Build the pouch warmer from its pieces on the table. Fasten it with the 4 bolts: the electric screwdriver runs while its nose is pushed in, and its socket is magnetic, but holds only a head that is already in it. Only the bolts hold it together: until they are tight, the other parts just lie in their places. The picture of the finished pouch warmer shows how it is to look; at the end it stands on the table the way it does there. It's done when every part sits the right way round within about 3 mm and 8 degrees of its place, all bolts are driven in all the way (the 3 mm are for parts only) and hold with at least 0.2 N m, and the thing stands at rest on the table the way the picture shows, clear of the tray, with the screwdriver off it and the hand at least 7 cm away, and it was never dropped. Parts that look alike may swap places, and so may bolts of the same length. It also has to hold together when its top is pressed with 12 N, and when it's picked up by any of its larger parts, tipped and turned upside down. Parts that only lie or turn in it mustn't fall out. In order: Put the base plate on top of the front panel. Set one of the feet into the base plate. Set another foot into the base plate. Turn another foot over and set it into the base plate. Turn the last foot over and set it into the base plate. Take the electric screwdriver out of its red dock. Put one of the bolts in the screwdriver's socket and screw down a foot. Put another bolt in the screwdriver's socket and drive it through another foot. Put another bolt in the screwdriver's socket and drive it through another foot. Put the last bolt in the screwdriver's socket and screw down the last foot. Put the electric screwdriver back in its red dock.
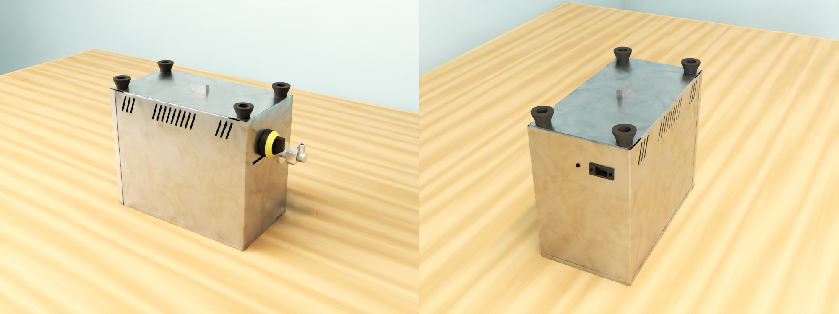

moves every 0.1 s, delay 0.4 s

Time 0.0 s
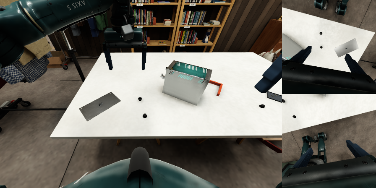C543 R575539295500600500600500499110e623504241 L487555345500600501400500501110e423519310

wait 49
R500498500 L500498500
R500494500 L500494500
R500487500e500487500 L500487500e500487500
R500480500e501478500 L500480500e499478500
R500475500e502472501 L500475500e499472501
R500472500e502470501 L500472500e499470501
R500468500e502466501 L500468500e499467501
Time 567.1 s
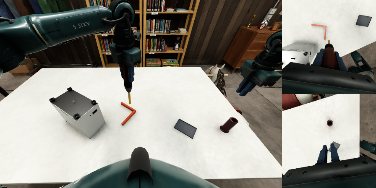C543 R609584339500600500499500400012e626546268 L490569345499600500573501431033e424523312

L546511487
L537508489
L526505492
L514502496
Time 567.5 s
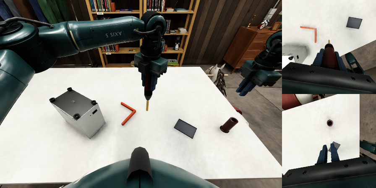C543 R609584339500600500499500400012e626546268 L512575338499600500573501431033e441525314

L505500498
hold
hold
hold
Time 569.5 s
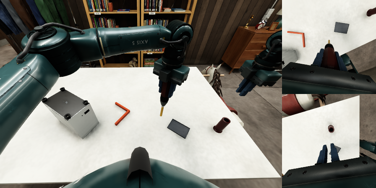C543 R609584339500600500499500400012e628546268 L524578334500600500573500431033e454526313

B500463500
B500461500
B500460500
B500460500
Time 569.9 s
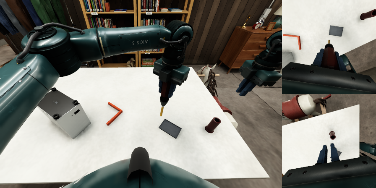C543 R609584339500600500499500400012e628546268 L524578334500600500573500431033e454526313

B500459500
B500459500
B500459500
B500460500
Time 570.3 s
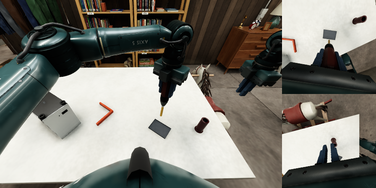C543 R608584339500600500499500400012e628546268 L524578334499600500573501431033e454526313

B500460500
B500461500
B500463500
B501464500
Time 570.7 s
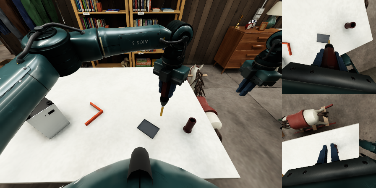C543 R608584339500600500499500400012e628546268 L524578334499600500573501431033e454526313

B501466500
B500468500
B500470500
B500472500
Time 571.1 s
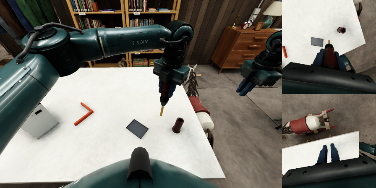C543 R608584340500600500499500400012e628546269 L524578334499600500573501431033e454526313

B500475500
B500479500
B500481500
B500484500
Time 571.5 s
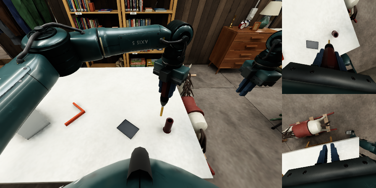C543 R609584340500600500499500400012e627546269 L524578334499600500573501431033e453526314

B500488500
B500491500
B500494500
hold
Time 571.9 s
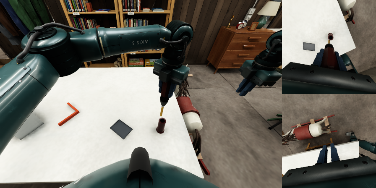C543 R609584339500600500499500400012e627546268 L524578334499600500573501431033e453526313

hold
hold
hold
hold
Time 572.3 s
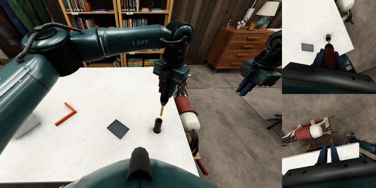C543 R608584339500600500499500400012e626546268 L524578334499600500573501431033e452526313

hold
hold
hold
hold
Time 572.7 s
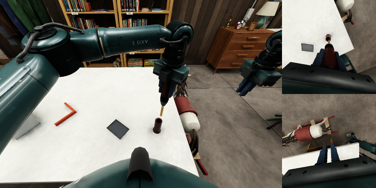C543 R609584339500600500499500400012e626546268 L524578334500600500573501431033e452526313

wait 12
L498502500
L495508500
L495516500
L498522500
L500526500
L500528500
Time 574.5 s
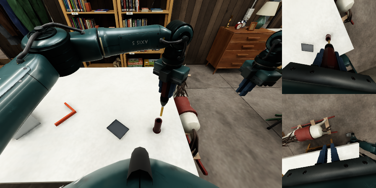C543 R608584339500600500499500400012e626546268 L523579334499600500573501431033e451527314

L500528499
L499529499
L500529499
L500529500
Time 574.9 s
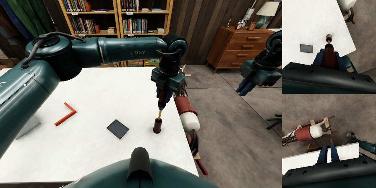C543 R608584339500600500499500400012e626546268 L522589334499600500573501431033e450533315

L501525500
L500520500
L501511500
L500504500
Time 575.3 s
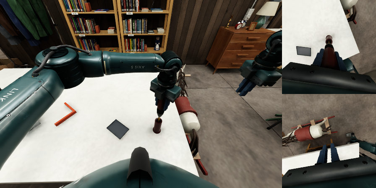C543 R609584339500600500499500400012e626546268 L522601334499600500573500431033e451539315

hold
hold
hold
hold
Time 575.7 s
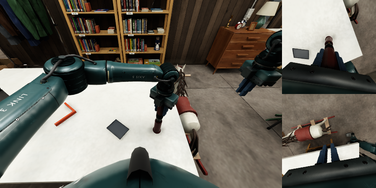C543 R609584339500600500499500400012e626546268 L522609334500600500573500431033e451542315

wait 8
L500500499
L500502499
L499504500
L499504500
L499504500
L500504500
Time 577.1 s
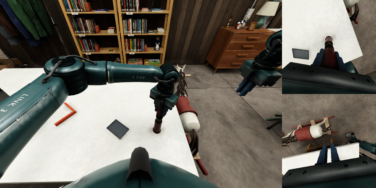C543 R608584339500600500499500400012e626546268 L522609334499600500573501431033e451543315

L500503500
L500502500
L500499500
hold
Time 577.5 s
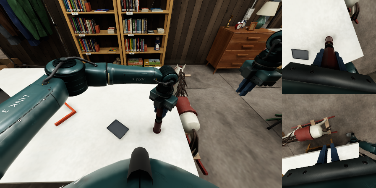C543 R608584339500600500499500400012e626546268 L522612334499600500573501431033e451544315

hold
hold
hold
hold
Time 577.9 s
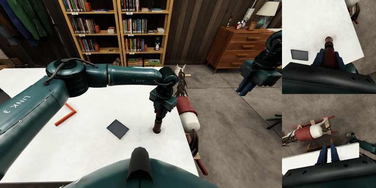C543 R608584339500600500499500400012e626546268 L522612334500600500573500431033e451544315

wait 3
L500499499500500500522
hold
hold
L499501500
hold
hold
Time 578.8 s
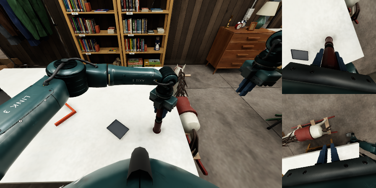C543 R609584340500600500499500400012e626546268 L522612334500600500573500431044e451544315

hold
hold
hold
hold
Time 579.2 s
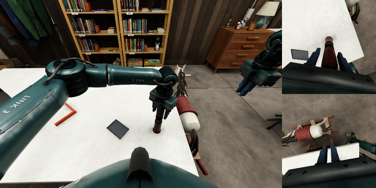C543 R609584340500600500499500400012e626546268 L522612334500600500573500431055e451544315

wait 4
L500497500
L500489500
L500480500
L500472500
L500467500
L500465500
L500465500
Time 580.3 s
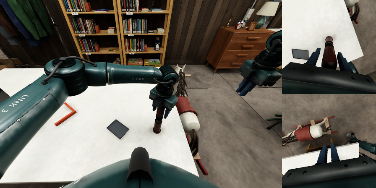C543 R609584340500600500499500400012e626546268 L522608334500600500573500431055e450542315

L500466500
L500468500
L500474500
L500481500
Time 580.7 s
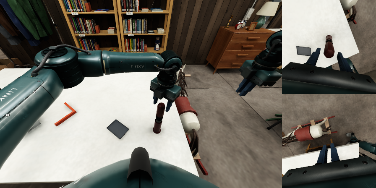C543 R609584340500600500499500400012e626546268 L522594334500600500573500431055e450535315

L500491500
L500497500
hold
hold
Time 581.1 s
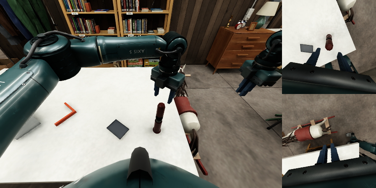C543 R609584340500600500499500400012e626546268 L522583334500600500573500431055e450529314

hold
hold
hold
hold
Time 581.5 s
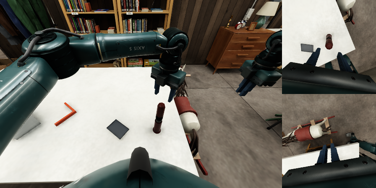C543 R608584340500600500499500400012e626546268 L522582334500600500573500431055e450529314

hold
hold
hold
hold
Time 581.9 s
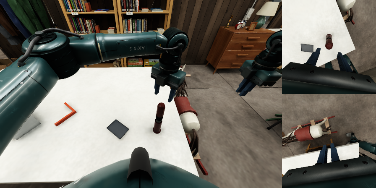C543 R608584340500600500499500400012e626546268 L522582334500600500573500431055e450529314

done
